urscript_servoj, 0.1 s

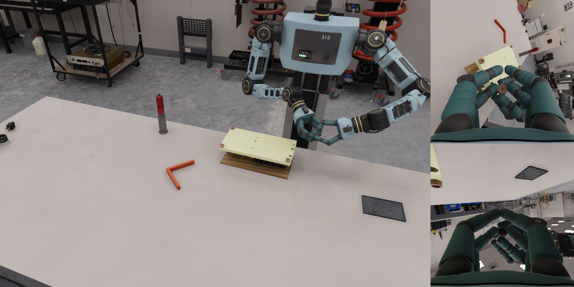R joints 3 12 -46 118 -3 -47 -65, 457 75 190, 71 57 -41, -56 82 16, 0, tips 18 -10 128, 19 5 127, -19 15 131, -19 -14 130. L joints 35 52 -48 100 115 -49 84, 490 85 219, 16 -89 -42, -42 -45 79, 1, tips 18 11 129, 19 -6 128, -19 -14 130, -19 15 130. Torso joints 739. Base. Camera 1591 69 929, -76 -28 -59, -35 94 0
servoj([0.0554, 0.2033, -0.7978, 2.0551, -0.0567, -0.8169, -1.1371]) # right
rq_move(255) # right
set_thumb([0.018, -0.010, 0.128]) # right
set_index([0.019, 0.005, 0.127]) # right
set_middle([-0.019, 0.015, 0.131]) # right
set_ring([-0.019, -0.014, 0.130]) # right
servoj([0.6144, 0.9075, -0.8326, 1.7471, 2.0143, -0.8606, 1.4624]) # left
rq_move(252) # left
set_thumb([0.018, 0.011, 0.129]) # left
set_index([0.019, -0.006, 0.128]) # left
set_middle([-0.019, -0.014, 0.130]) # left
set_ring([-0.019, 0.015, 0.130]) # left
set_torso([0.739])
set_base([0.000, 0.000, 0.0000])

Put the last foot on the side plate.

set_thumb([0.018, -0.009, 0.128]) # right
set_index([0.019, 0.004, 0.126]) # right
set_middle([-0.019, 0.004, 0.126]) # right
set_ring([-0.019, -0.004, 0.126]) # right
servoj([0.6147, 0.9084, -0.8329, 1.7486, 2.0136, -0.8607, 1.4637]) # left
rq_move(249) # left
set_thumb([0.018, 0.012, 0.129]) # left
set_index([0.019, -0.009, 0.128]) # left
set_middle([-0.019, -0.008, 0.128]) # left
set_ring([-0.019, 0.009, 0.128]) # left
